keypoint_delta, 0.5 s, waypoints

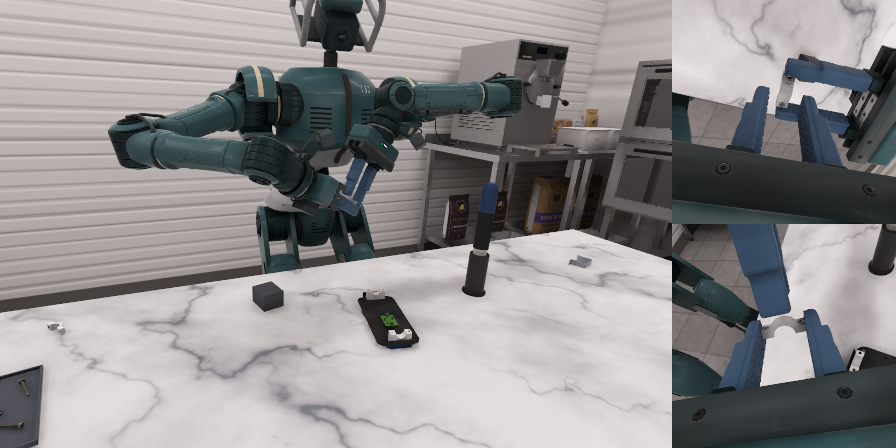R 25 196 720, 62 50 60, 69 0 -72, 34. L 42 171 737, -37 86 -34, -62 -50 -60, 26. Base. Camera 373, 1 31 95, 100 -4 0

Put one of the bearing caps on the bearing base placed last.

R499502499524500477477500525 L491518492502500500502500500 B501499500
